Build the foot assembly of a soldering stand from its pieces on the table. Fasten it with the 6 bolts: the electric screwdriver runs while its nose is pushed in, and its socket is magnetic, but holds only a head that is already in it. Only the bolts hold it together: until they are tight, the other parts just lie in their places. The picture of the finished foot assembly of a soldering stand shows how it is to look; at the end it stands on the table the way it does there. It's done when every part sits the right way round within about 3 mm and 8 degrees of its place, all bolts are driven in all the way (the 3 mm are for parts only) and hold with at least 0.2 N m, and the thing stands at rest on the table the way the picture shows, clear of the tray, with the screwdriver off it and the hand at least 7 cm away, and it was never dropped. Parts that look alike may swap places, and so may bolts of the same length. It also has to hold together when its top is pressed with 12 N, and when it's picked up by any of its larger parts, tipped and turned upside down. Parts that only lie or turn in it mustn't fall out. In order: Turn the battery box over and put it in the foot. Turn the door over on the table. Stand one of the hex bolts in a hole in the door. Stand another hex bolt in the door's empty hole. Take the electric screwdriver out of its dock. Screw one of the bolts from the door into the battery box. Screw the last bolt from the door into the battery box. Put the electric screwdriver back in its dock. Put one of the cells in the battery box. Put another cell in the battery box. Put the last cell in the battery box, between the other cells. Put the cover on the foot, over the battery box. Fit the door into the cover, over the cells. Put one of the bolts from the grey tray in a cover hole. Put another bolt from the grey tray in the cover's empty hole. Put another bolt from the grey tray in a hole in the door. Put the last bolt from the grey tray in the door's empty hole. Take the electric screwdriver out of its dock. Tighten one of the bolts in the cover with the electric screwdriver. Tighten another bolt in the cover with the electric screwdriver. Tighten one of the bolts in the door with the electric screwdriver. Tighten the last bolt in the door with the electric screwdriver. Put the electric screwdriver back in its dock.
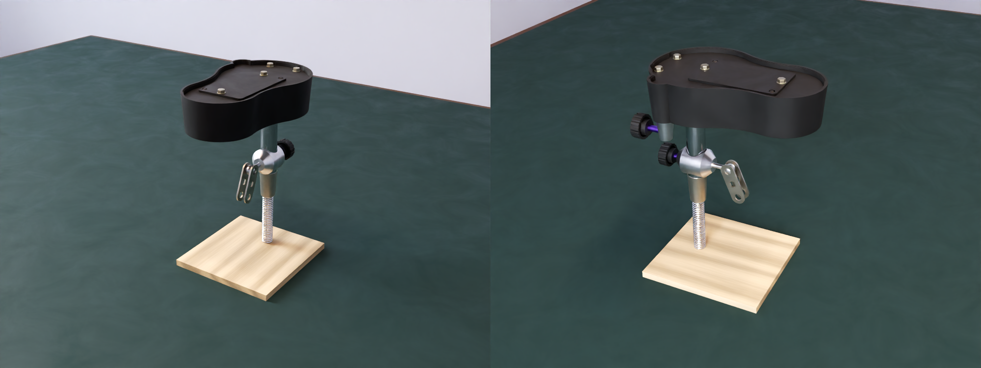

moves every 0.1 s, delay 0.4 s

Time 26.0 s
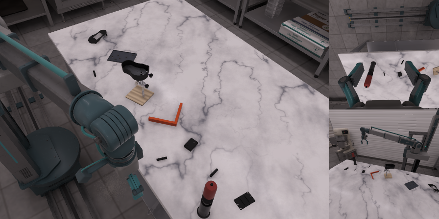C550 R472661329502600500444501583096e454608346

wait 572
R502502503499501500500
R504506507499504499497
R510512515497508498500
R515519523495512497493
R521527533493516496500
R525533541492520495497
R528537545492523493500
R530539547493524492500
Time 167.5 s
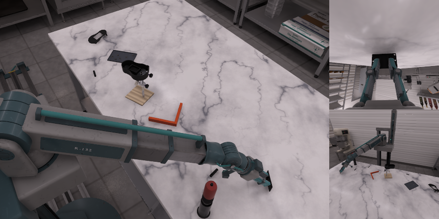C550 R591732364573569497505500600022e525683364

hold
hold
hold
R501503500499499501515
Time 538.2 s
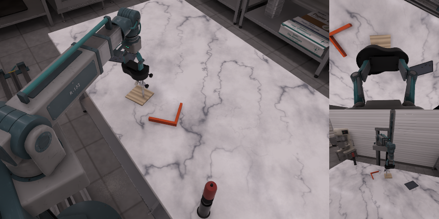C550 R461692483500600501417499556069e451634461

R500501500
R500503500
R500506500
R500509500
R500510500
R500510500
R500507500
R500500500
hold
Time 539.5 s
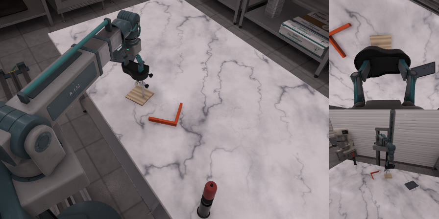C550 R461695483501600501417500556069e451637461

R500500500500500500514
R500500500500500500505
hold
hold
hold
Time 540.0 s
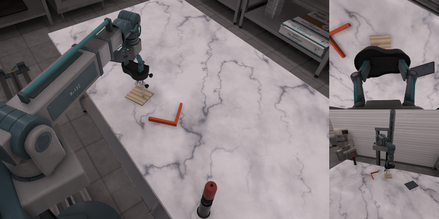C550 R461695483500600501417500556069e451637461

hold
hold
hold
hold
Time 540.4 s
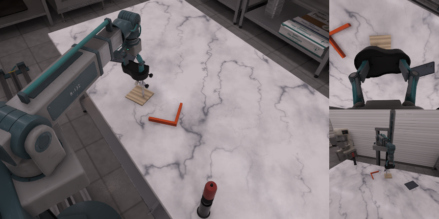C550 R461695483500600501417500556074e451637461

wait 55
R500499500
R500498500
R500495500
R500493500
R500490500
R500488501500501500490
R499487505500503501500
R498486511500505501473
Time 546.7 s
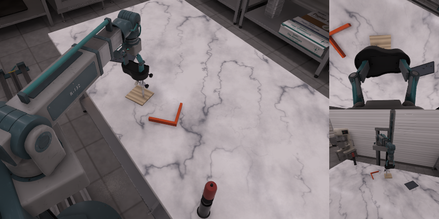C550 R461694483500600501417500556075e451636461

R496487520501509501500
R495489529501513502468
R494491536501517503500
R493493541501520503477
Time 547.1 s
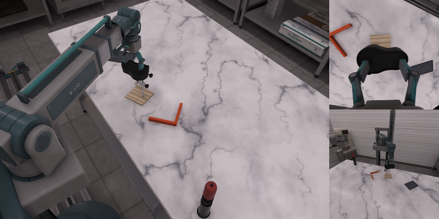C550 R461691484500600501418499557067e451633462

R492496545501522504500
R491501548500523504493
R491510551500524504500
R491521554500525504500
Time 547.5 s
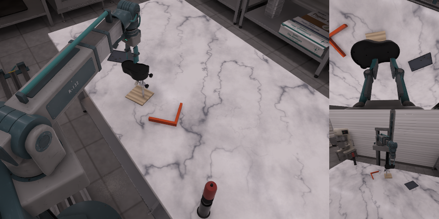C550 R460687492498600502426497567024e451630470

R491532556500527505500
R491539557499528505500
R491544558499529505500
R490546558499529505500
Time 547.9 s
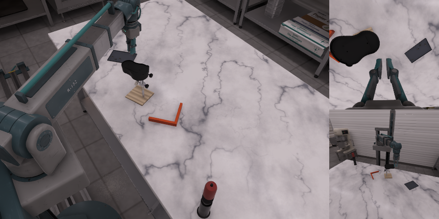C550 R457689509494600503448494585011e451632484

R490547558499529505500
R490547558498529506500
R491547557498529506500
R491545558497529506500
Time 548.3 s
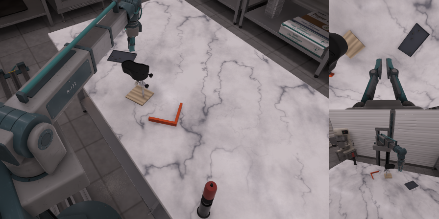C550 R454700524491599504472494596011e452643501

R491544554497528506500
R491543550497525505500
R493540540497521504500
R494535530498515503500
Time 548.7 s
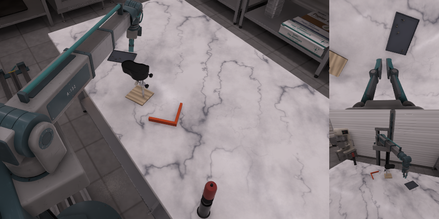C550 R451714542486599505503495600011e452656517

R496528519499510502500
R498521510
R499513504
R499508501
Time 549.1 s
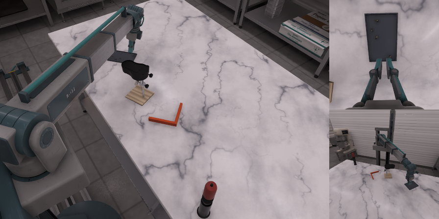C550 R448727556482598506529500596011e452667531

hold
hold
hold
hold
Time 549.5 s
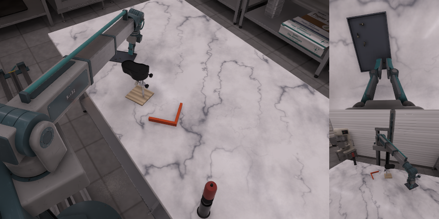C550 R448734560482598506535501594011e452672533

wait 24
R500500500499499498500
R499501500498496492500
R498502500496493486500
R497503501495491483500
R498503501495492485500
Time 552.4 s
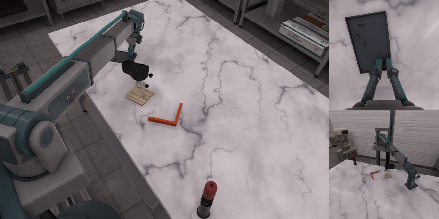C550 R448734560482598506535500594011e452672533

R499503501496494490500
hold
hold
R500501500500500499500
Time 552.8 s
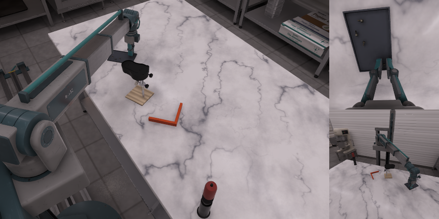C550 R447735560496600501527500596011e444672536

hold
hold
hold
hold
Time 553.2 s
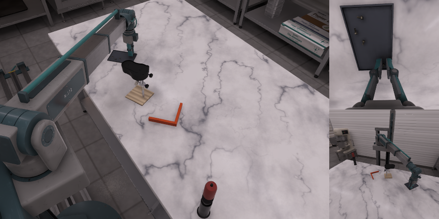C550 R447736560501600499525501597011e442672537

hold
hold
hold
hold
R499500499499500499500
R499500499498500499500
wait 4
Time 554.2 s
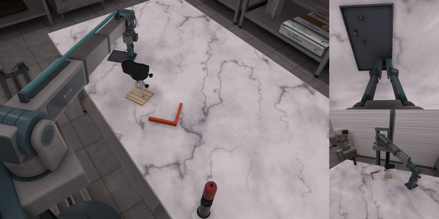C550 R447736560501600499525501597011e441673537

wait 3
R500501500
R500503500
R500505500
R500506500
R500505500
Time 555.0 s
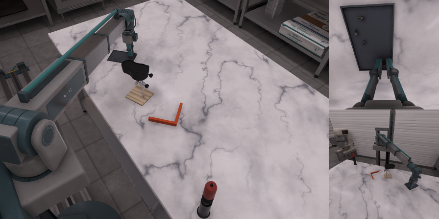C550 R447736560502600498525502597011e441673538

hold
R500500500
hold
hold
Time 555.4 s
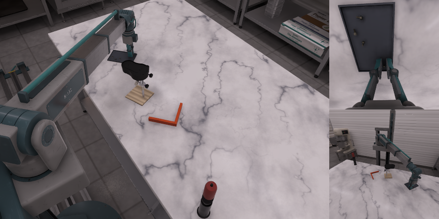C550 R447737560502600498525502597011e441674538

hold
hold
hold
R500500500500500500489
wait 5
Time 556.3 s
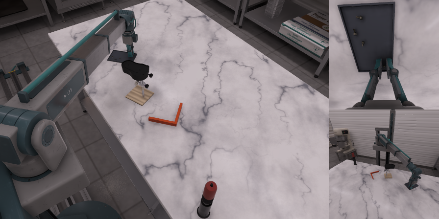C550 R447737560502600498525502597006e441674538

hold
hold
hold
hold
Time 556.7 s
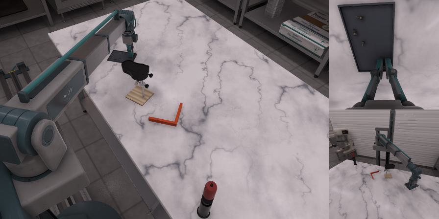C550 R447737560502600498525502597006e441674538

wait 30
R500499500
R500497500
R500495500
R500492500
R501489498500500501500
R502485495501500502500
R505481488502501506500
R509476479504501510500
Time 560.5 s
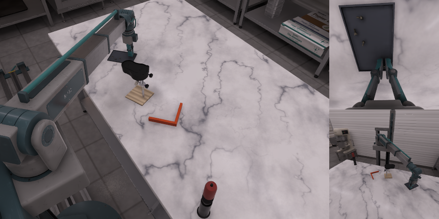C550 R447736560502600498525502597006e441673537

R515471467507502516500
R520467456509503521500
R523464448511505524500
R525463445513505526500
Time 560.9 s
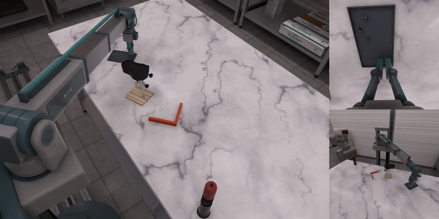C550 R448731557497600499525501597006e444668534

R526461445514506526500
R526460446515507527500
R526459446515507527500
R527459444515508526500
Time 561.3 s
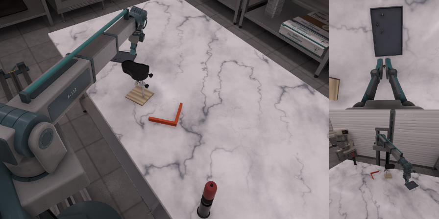C550 R454720543475596510529497596006e461661514

R527459443515509526500
R527459442516509526500
R526459442516510525500
R526460442516510525500
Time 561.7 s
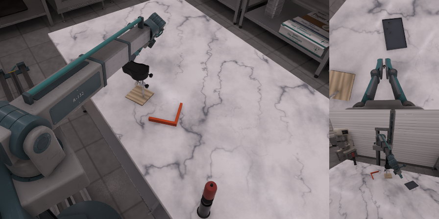C550 R462708527451583528538492592006e478657489

R523463441516511524500
R520467439515511522500
R516473437514511520500
R512479436513510518500
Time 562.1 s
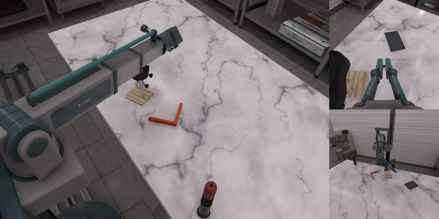C550 R470694507434558548552488585006e492656464

R508489442511509514500
R505498450509507511500
R503507465506505508500
R502513477504503505500
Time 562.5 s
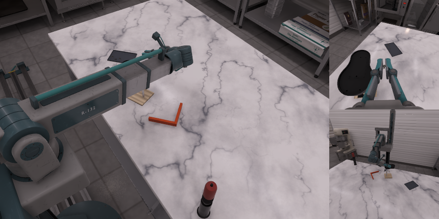C550 R475686491431538562562488577006e497659438

R501515488
R500515494500501501500
R499511498
hold
